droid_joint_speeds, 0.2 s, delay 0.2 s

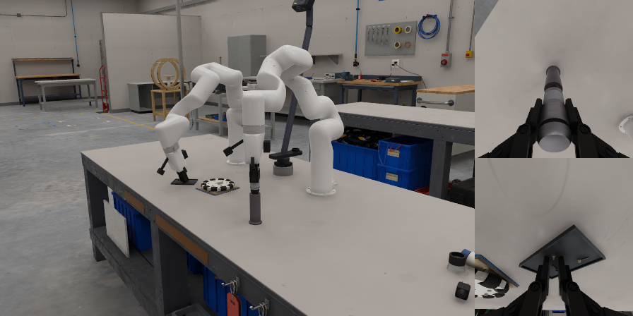R joints 51 33 -35 112 27 63 -2, 479 -161 792, -34 -1 -94, 5 -100 -1, 13. L joints 76 30 -98 126 33 64 -81, 485 435 941, -1 0 -100, -67 -74 1, 34. Camera 1299 1582 1344, -53 -82 -24, -84 55 -2

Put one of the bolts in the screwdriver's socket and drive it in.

[0.00, 0.00, 0.00, 0.00, 0.00, 0.00, 0.00, 1.00, 0.00, 0.00, 0.00, 0.00, 0.00, 0.00, 0.00, 0.99]
